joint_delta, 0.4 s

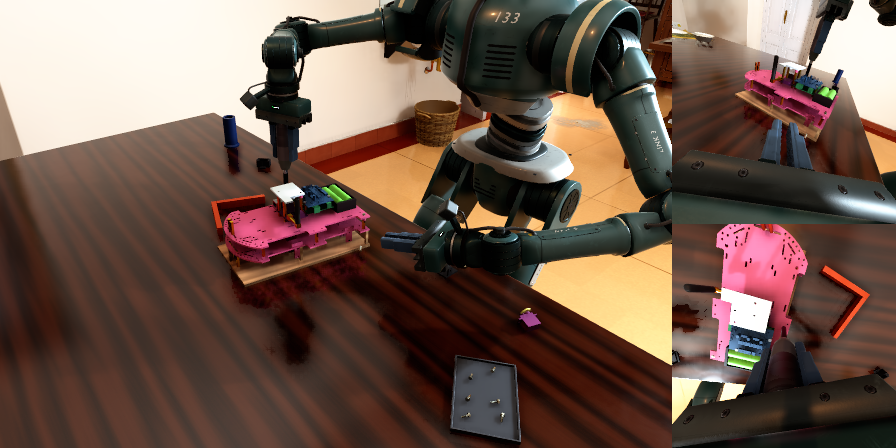R joints 76 44 -75 101 -99 97 35, 468 -198 190, 1 1 -100, 34 -94 0, 31. L joints 11 45 -36 102 -60 37 -83, 433 95 101, 33 -92 -22, -94 -34 0, 9. Torso joints 397. Base. Camera 1031 685 634, -53 -67 -51, -78 62 0

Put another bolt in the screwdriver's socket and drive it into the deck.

R496499497496498497498469 L501500499500499500501501 B500500500
